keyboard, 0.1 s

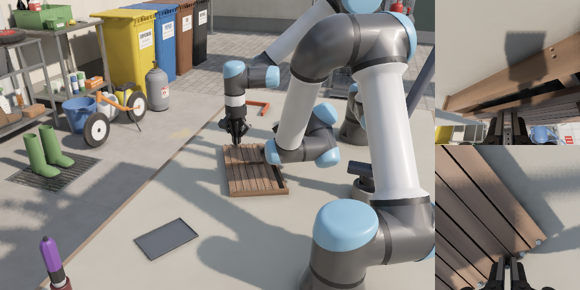R 63 640 1258, 4 100 5, -81 1 59, 6. L 169 643 1179, -58 68 45, -61 1 -80, 8. Camera 1454, -1 47 88, 100 2 0

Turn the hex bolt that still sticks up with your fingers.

R> e3 x6
